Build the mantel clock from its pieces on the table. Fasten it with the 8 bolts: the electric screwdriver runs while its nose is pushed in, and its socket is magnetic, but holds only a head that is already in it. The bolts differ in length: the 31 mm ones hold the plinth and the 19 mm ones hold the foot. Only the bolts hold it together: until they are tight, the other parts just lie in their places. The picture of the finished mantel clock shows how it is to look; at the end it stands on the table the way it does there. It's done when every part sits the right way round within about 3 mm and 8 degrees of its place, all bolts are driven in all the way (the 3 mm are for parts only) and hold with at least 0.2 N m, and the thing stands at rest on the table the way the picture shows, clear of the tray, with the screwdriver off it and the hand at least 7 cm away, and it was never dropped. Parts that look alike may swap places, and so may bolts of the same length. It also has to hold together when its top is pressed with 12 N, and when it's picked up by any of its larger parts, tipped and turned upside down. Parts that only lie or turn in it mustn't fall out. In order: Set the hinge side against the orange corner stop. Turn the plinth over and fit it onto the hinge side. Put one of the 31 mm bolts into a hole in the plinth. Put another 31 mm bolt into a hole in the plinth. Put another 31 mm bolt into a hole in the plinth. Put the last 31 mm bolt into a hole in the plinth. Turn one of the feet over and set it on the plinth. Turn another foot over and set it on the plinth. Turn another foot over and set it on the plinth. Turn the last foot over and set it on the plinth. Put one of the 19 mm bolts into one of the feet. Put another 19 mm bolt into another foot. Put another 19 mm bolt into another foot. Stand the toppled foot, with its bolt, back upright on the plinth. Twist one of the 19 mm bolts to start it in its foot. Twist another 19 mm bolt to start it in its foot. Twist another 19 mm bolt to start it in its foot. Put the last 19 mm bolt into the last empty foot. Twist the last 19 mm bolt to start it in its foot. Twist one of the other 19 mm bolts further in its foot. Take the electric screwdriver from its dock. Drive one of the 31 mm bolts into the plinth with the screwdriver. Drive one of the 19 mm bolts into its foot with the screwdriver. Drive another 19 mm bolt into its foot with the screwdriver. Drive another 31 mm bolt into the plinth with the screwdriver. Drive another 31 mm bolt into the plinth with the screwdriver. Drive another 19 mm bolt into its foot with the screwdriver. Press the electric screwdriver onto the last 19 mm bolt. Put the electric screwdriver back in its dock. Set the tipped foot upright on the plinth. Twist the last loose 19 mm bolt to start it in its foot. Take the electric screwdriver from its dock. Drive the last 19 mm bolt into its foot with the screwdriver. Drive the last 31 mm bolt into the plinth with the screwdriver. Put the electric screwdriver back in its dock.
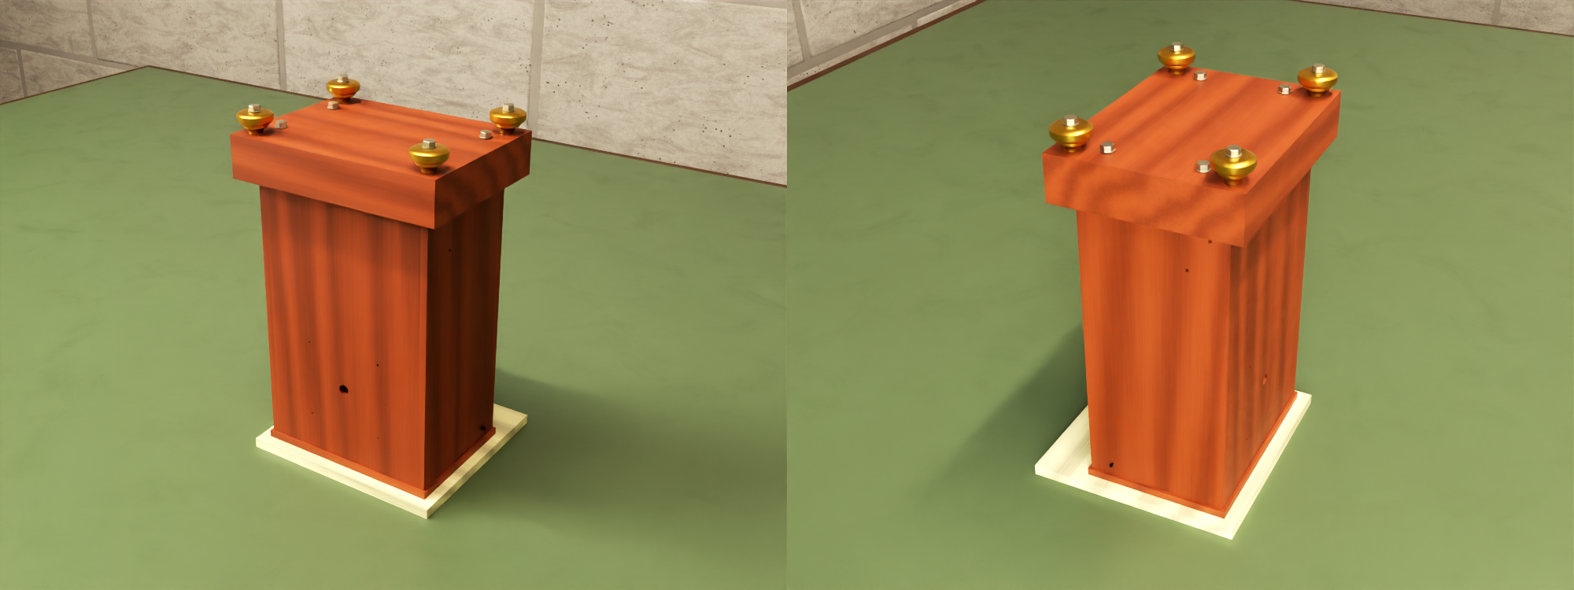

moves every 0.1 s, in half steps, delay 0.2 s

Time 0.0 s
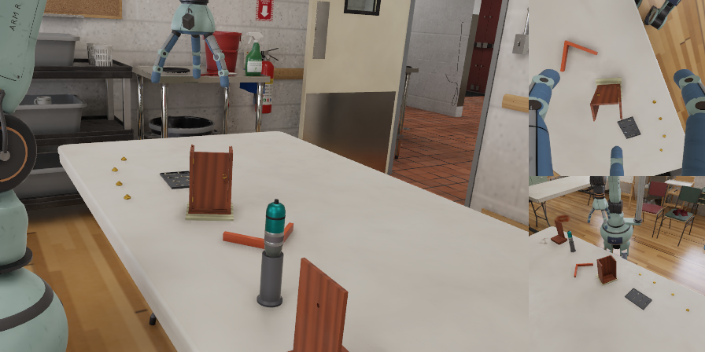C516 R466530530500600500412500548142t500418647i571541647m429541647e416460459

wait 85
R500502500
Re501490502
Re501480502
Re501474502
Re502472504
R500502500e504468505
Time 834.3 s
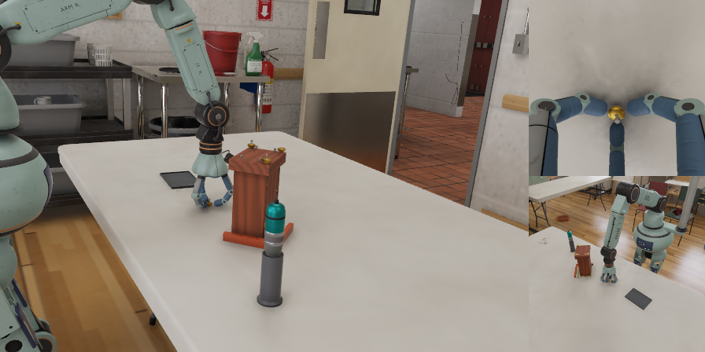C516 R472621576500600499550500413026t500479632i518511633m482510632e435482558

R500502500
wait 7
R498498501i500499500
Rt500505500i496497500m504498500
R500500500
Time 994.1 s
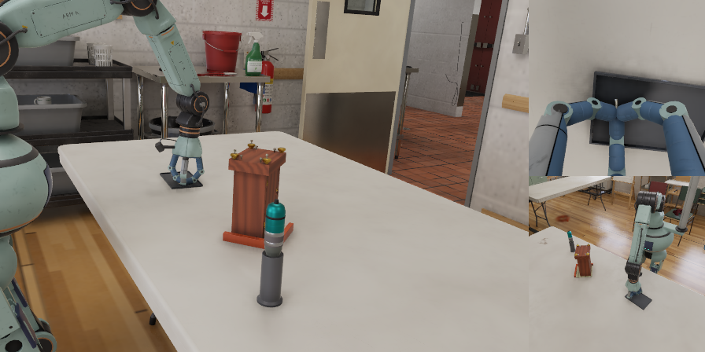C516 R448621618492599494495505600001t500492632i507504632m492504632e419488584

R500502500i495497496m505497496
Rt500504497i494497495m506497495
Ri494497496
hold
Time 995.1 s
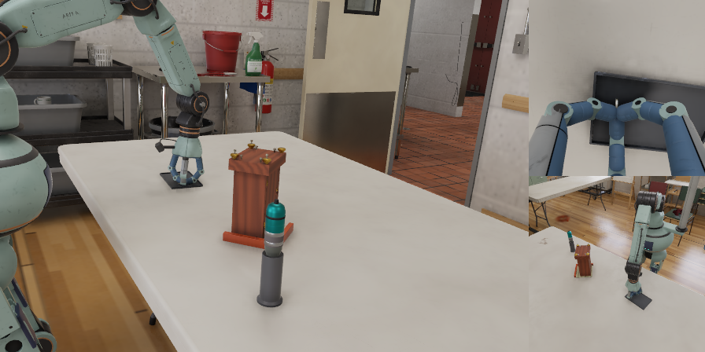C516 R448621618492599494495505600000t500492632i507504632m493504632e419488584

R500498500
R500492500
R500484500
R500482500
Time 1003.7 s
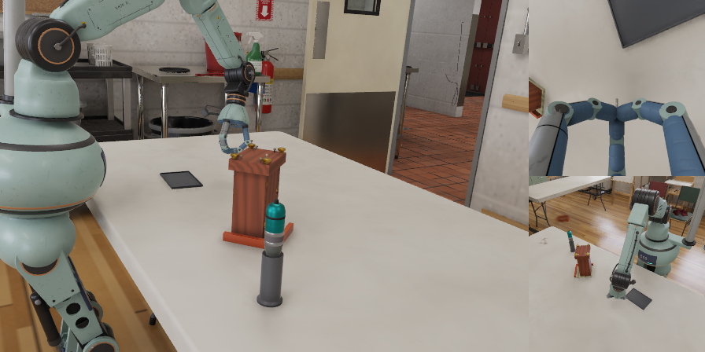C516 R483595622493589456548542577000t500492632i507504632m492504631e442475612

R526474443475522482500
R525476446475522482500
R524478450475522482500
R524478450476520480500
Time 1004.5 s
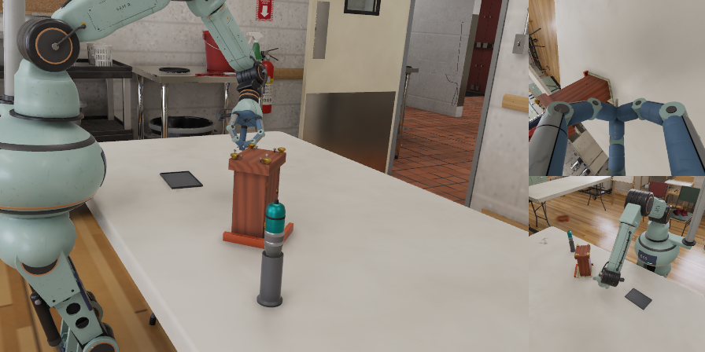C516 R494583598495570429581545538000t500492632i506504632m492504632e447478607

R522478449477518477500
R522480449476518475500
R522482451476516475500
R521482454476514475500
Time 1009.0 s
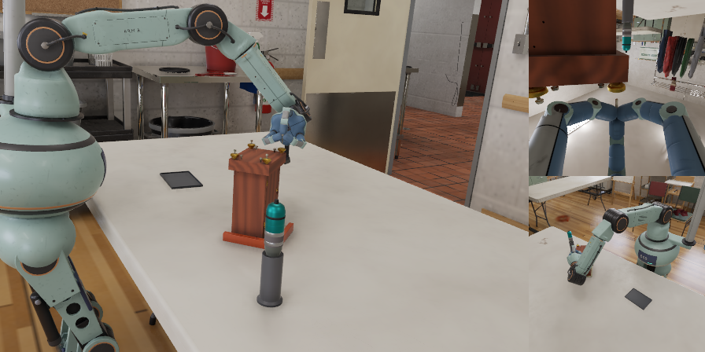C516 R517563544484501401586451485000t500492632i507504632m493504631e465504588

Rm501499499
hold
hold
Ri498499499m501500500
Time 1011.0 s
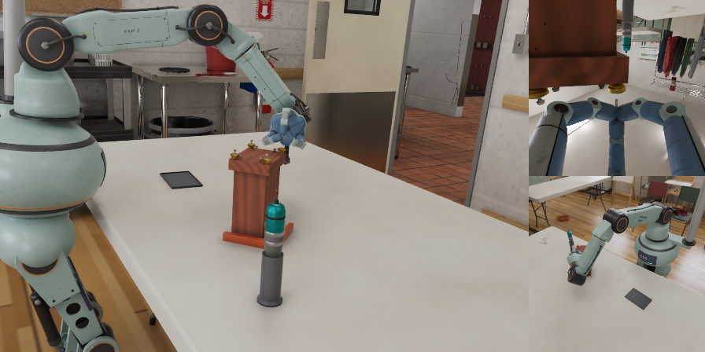C516 R517563544484501401586451485001t500491632i507504632m492504631e465504588

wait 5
Rt500501499
hold
hold
hold
hold
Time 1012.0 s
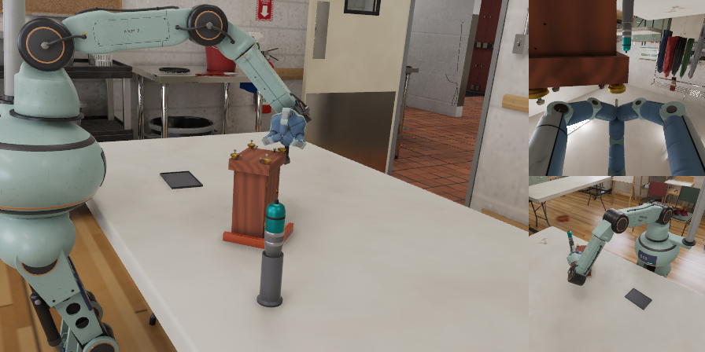C516 R517563544484501401586451485001t500491632i507504632m492504631e465504588

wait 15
Ri498499498
hold
hold
hold
hold
hold
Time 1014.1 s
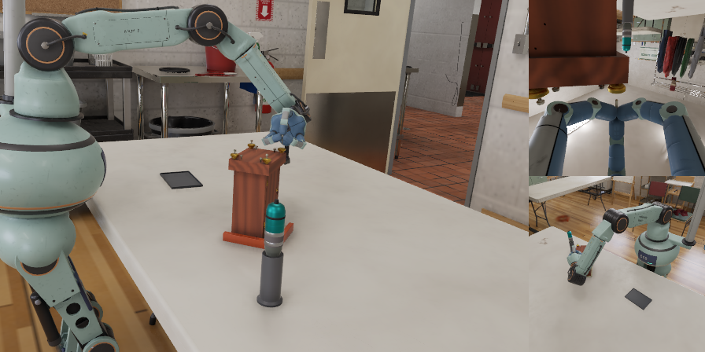C516 R517563544484501401586451485001t500491632i507504632m492504631e465504588

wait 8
Ri499499499m501500500
R500504500499500498500
R500506500
R500508500
R500506500
R500506500
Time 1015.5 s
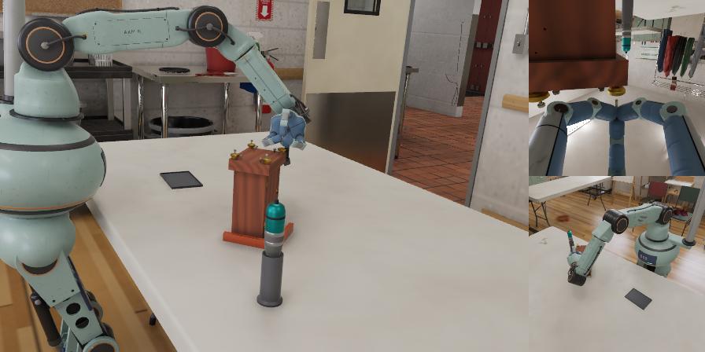C516 R517564544484501401585450485001t500491632i507504632m493504632e465505588

R500504500
R500502500
R500502500
hold
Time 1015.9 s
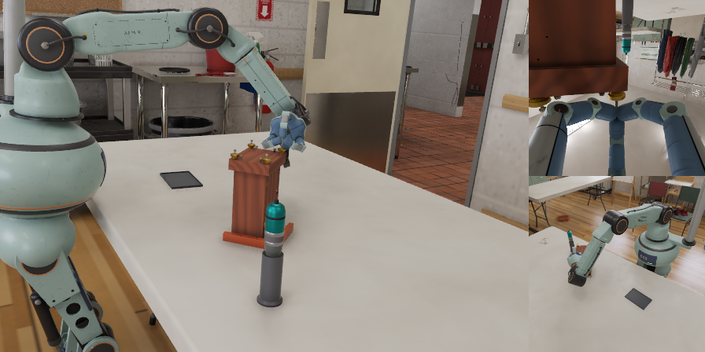C516 R517565544484501401585450485001t500491632i507504632m493504632e465506588

hold
R500500500
R500502500
hold
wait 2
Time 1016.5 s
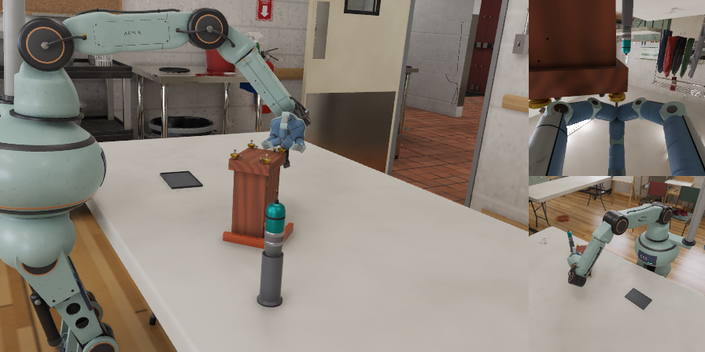C516 R517565544484501401585450485001t500491632i507504632m492504632e465506588

R500502500
hold
R500500500
hold
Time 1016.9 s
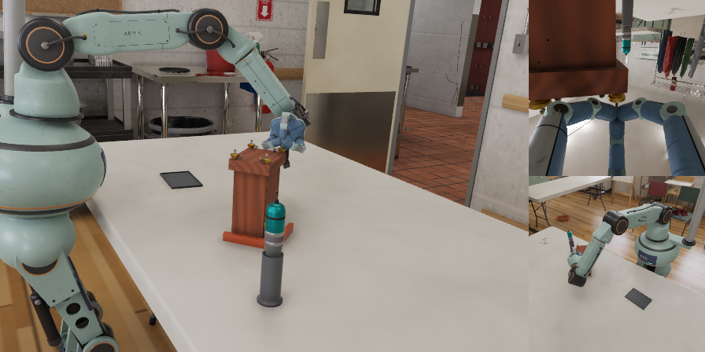C516 R517565544484501401585450485001t500492632i507504632m492505632e465506588

hold
hold
hold
hold
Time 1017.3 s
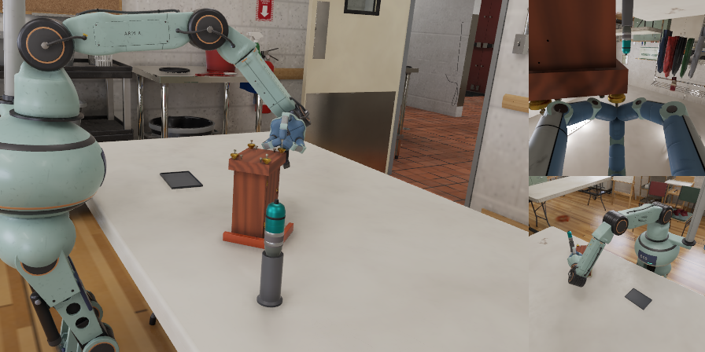C516 R517565544484501401585450485001t500492632i507504632m492505632e465506588

hold
R500498500
R500496500
R500494500
R500492500
R499490498
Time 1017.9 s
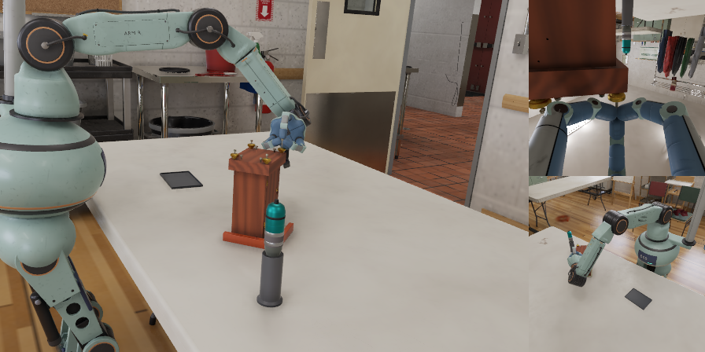C516 R517565544484501401585450485001t500492632i507504632m492505632e465505588

R499490498
hold
hold
hold
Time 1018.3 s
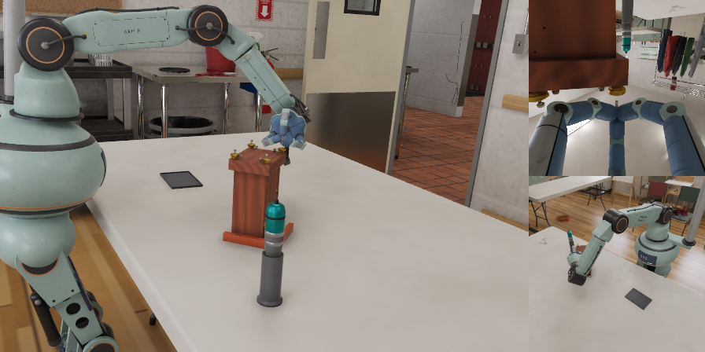C516 R517563544484501401585450485001t500492632i507504632m492505632e465504588

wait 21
R499502498503500501500
R500504496505500502500
R501506497505500502500
R502506499
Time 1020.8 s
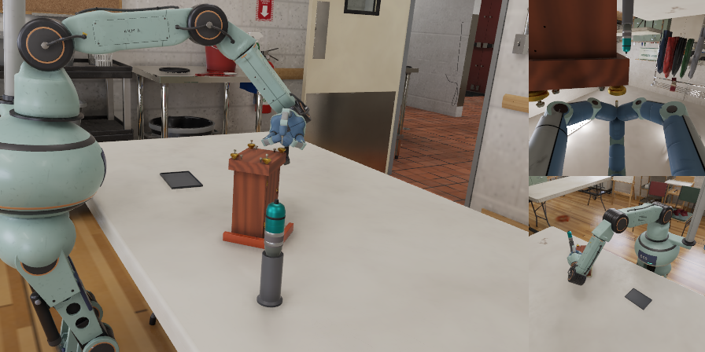C516 R517563543484503401586451484001t500492632i507504632m492505632e465503587

R500506500
hold
R500504500
hold
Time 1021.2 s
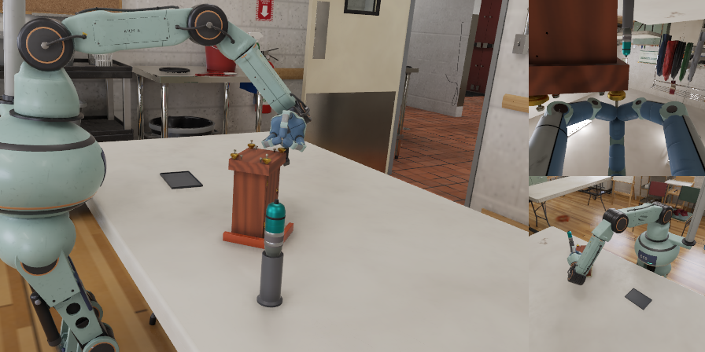C516 R517564543484504401586451484001t500492632i507504632m492505632e465504587

R500502500
hold
R500502500
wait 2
R500502500
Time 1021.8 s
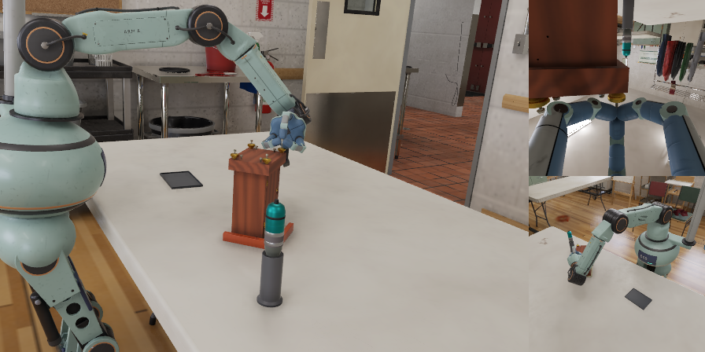C516 R517565543484504401586451484001t500492632i507504632m492505632e465504587

hold
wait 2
R500502500
hold
R500502500
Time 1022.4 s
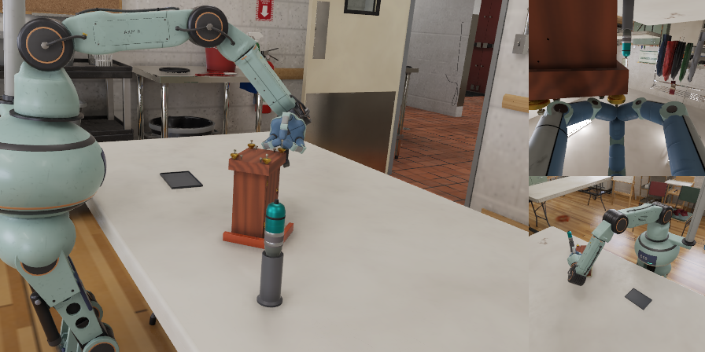C516 R517565543484504401586451484001t500492632i507504632m492505632e465505587

R500502500
hold
R500502500
Rt500500501i499500500m501500500
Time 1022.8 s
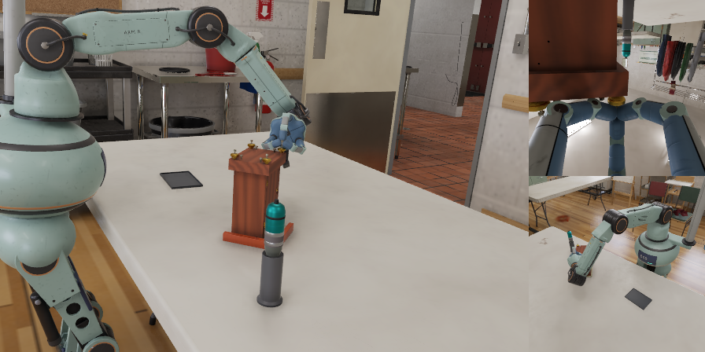C516 R517566543484504401586451484001t500492632i507504632m492505632e465505587

R500500500t500498500i502501500m498501500
Rt500497500i503501500
hold
Ri502501500
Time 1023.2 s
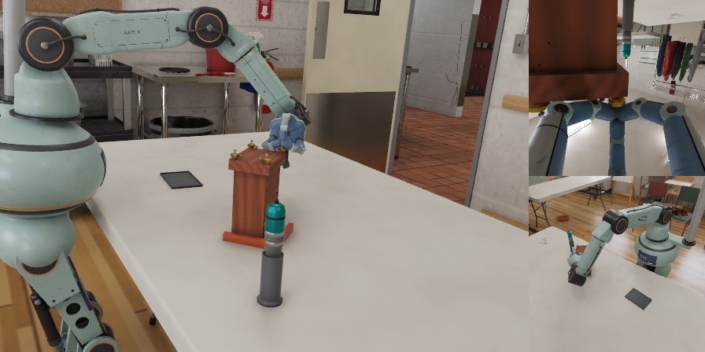C516 R517566543484504401586451484003t500491632i507505632m492505632e465505587

Rt500499500
hold
Rt500496500i504502500m496502500
hold
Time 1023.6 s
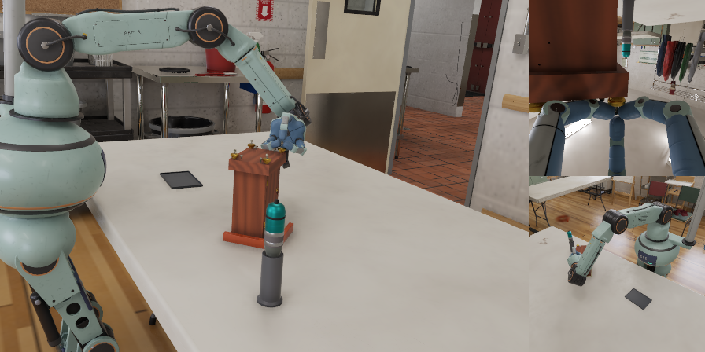C516 R517566543484504401586451484007t500488632i510505632m490506632e465505587

hold
hold
Rt500499501
Rt500499501
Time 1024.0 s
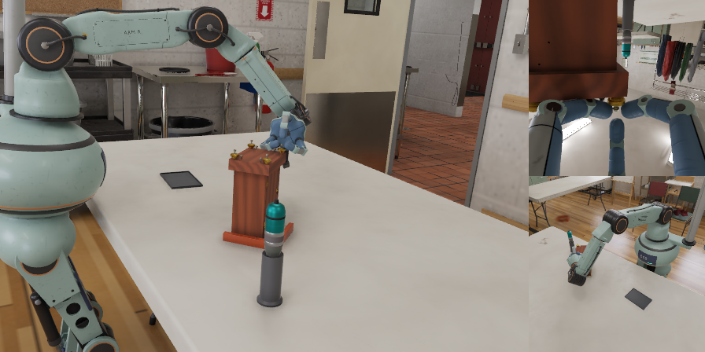C516 R517566543484504401586451484014t500485632i513507632m487507632e465505587

R500500500
R499496498
R499492498t500499500
R500490504
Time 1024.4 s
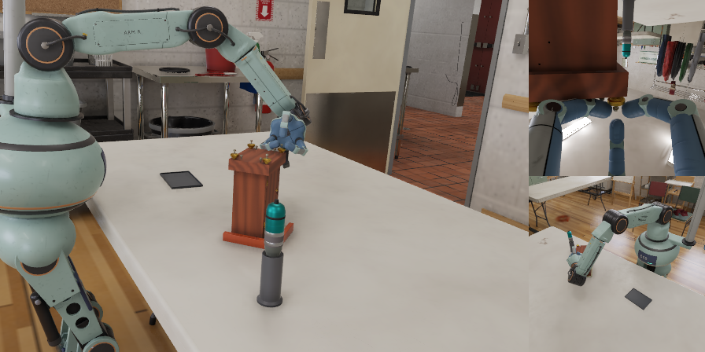C516 R517566543484504401586451484015t500485633i514507632m487508632e465505587

R501488508
R501486513
R502486514t500501499
Rt500501499
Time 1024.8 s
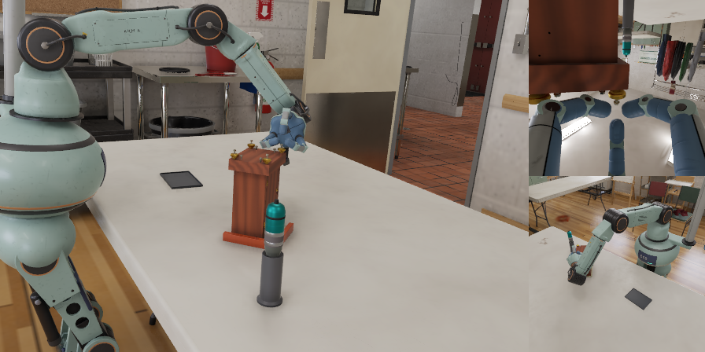C516 R517563544484504401586451484016t500484633i514507632m487508632e465503588

Rt500501500
hold
hold
hold
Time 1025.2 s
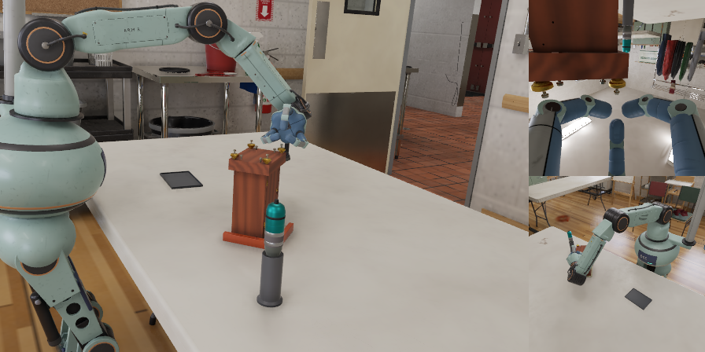C516 R517562546484504401586451484015t500485633i514507632m487508632e465503589

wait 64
R502496506501500502500
R503488516504500505500
R503484523508500509500
R502488514515502515500
R502494504520502522500
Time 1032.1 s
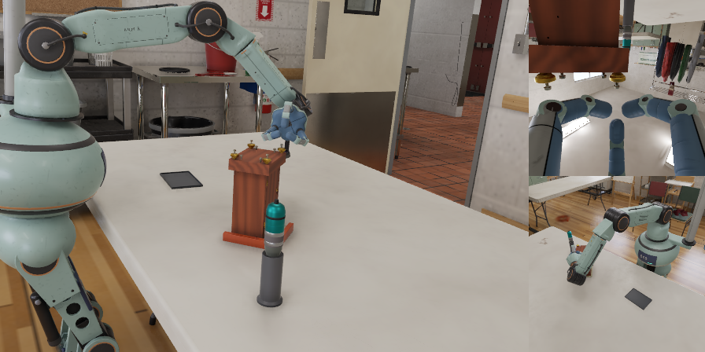C516 R518560549484507402588455482015t500485633i514507632m487508632e464501590

R502496499524500525500
R501498497524500526500
R501498497524498526500
R501498497526498526500
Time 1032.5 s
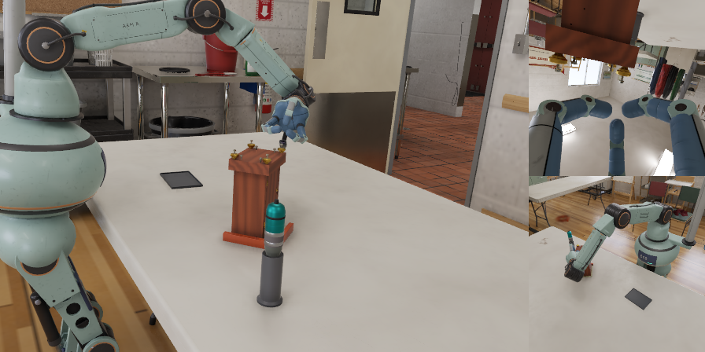C516 R518559549481520404594475476015t500485633i514507632m487508632e463496589

R499498498527496523500
R501498497527494523500
R501498497526494524500
R500498496526494524500
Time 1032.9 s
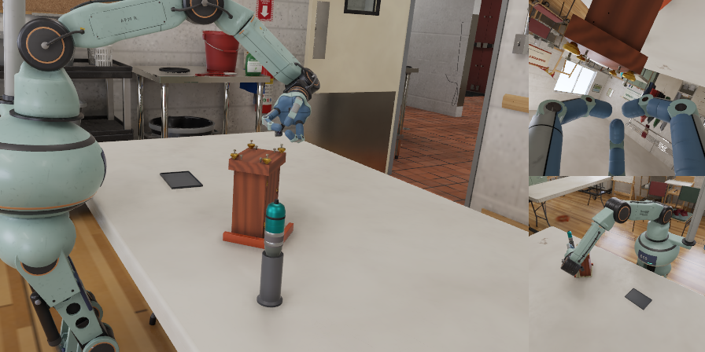C516 R518559549479535409597498477015t500485633i514507632m487508632e462489586

R501498497527492523500
R501500497528492520500
R501498497528490520500
R498498496528488520500
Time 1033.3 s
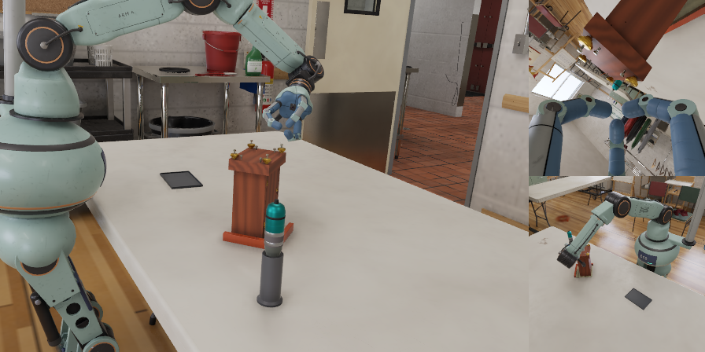C516 R518560548476549416597520484015t500485633i514507632m487508632e461484583

R498498496528488519500
R500498496528488519500
R500498496528486519500
R501498497529484516500
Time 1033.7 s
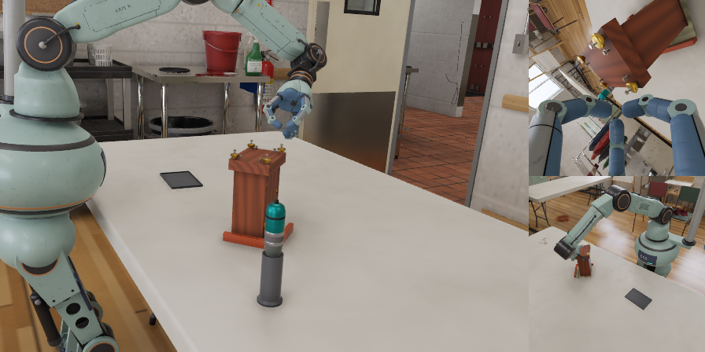C516 R518560548475562426593536499015t500485633i514507632m487508632e459478579

R501498497529484516500
R500498496528482514500
R500498496529482511500
R498498496529480511500
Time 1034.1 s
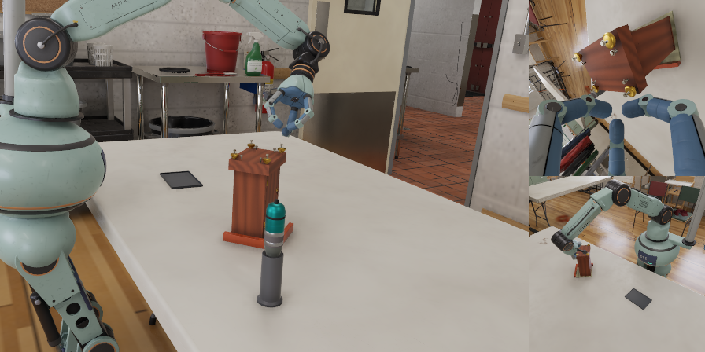C516 R518560548476574437587545520015t500485633i514507632m487508632e457473575

R498498496527480512500
R500498496526480510500
R502498495527478508500
R500498496529476507500
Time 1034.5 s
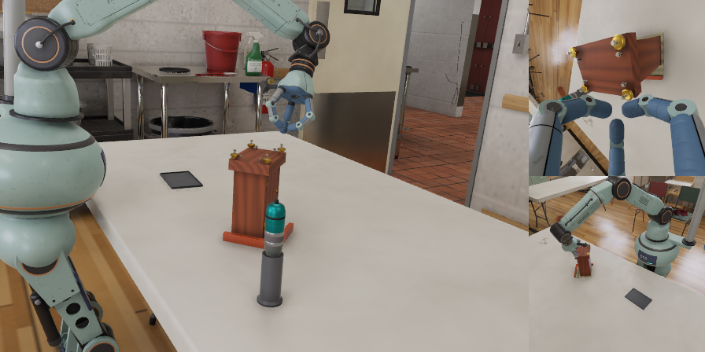C516 R518560547478584451579545542015t500485633i514507632m487508632e454468570

R498498496527476506500
R498500496526476504500
R499500494525476502500
R499498494527474502500
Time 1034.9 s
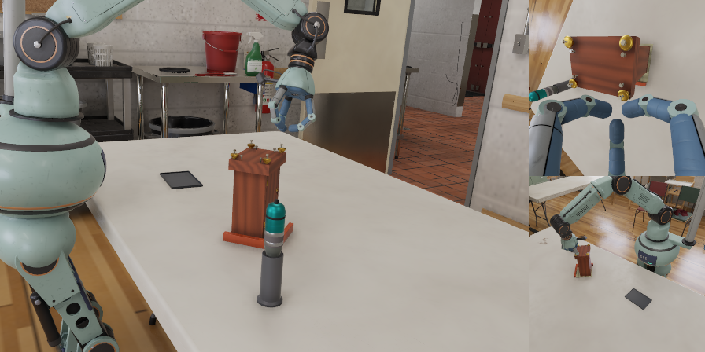C516 R518560547482592465567538564015t500485633i514507632m487508632e452463566

R498498496526474500500
R498498496523472499500
R500500496523472497500
R500500496522472495500
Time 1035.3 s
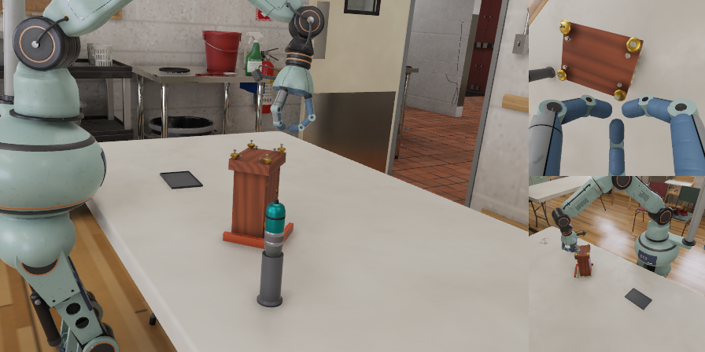C516 R518560546487597480551524583015t500485633i514507632m487508632e449459561

R498500496521472493500
R498500496518474492500
R498500496514476492500
R498502496512480493500
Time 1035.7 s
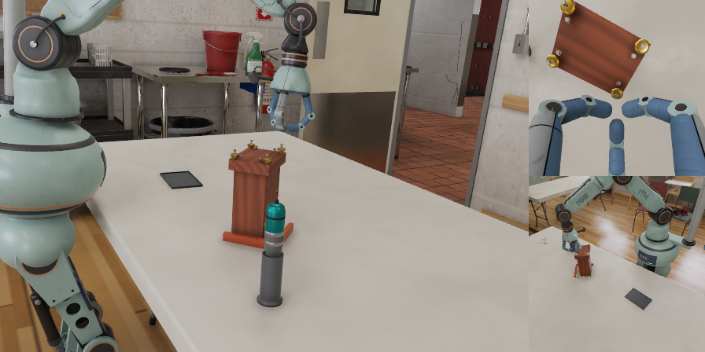C516 R518560546495600493533508594015t500485633i514507632m487508632e445455557

R501508497508486494500
R501512497506492498500
R500508500502496499500
hold
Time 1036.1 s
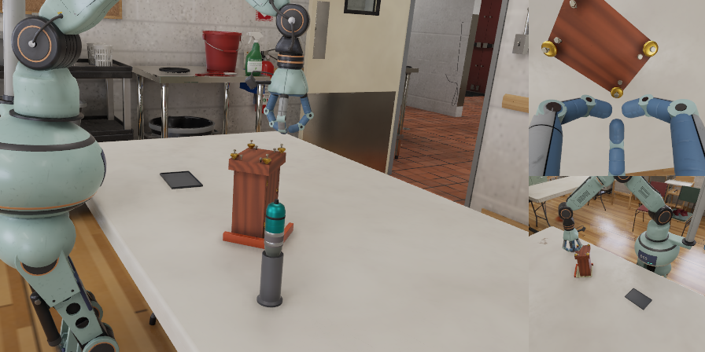C516 R518561545499600500522500597015t500485633i514507632m487508632e444454555

R500500500
hold
hold
hold
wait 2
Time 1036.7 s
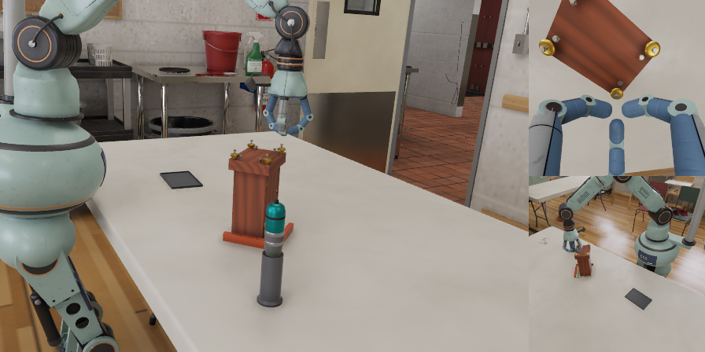C516 R518562545500600500522500598015t500485633i514507632m487508632e444454555

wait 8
R500502500
R497512499
R495524498
R495528498
R495528498
R496522500
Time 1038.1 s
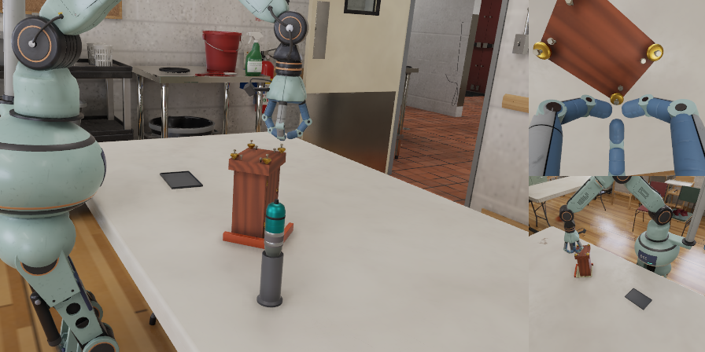C516 R517566545500600500522500598015t500485633i514507632m487508632e445455555

R498516501
R495510504
R488504507
R489500505
